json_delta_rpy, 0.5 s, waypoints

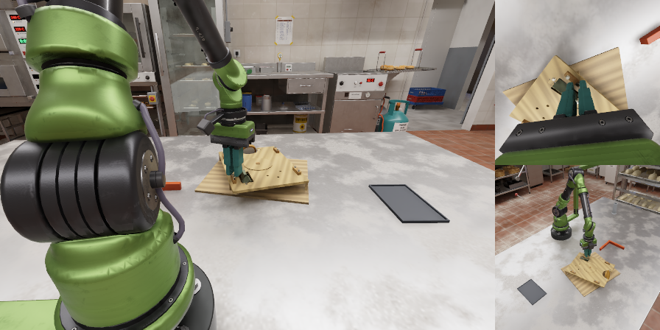R 346 -102 57, 0 0 -100, 42 91 0, 11. Camera -174 -122 314, 90 -2 -43, -3 -100 -1

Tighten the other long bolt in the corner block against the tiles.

{"arm": {"position": {"x": 0.0, "y": 5.0, "z": 0.1}, "rotation": {"roll": 0.0, "pitch": 0.0, "yaw": 44.4}}}
